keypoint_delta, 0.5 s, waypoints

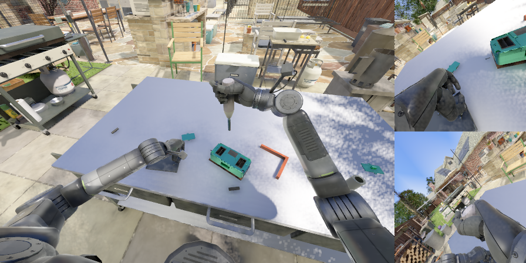R 33 236 401, -97 10 -23, -24 -12 96, 0, tips 37 64 103, 20 35 72, 6 33 72, -9 28 69, -21 27 68. L -83 571 401, 17 98 5, -27 10 -96, 5, tips 18 -33 106, 18 -62 108, 6 -43 74, -10 -40 66, -22 -39 59. Base. Head 14 42. Camera 597, -1 71 70, 100 1 0

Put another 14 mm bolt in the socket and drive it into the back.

R578450536495466513498469514t497510493i501509479m500510484r498512482l498513477 L478502479471502494453507486t500500500i500500500m500500500r500500500l500500501 B500500500
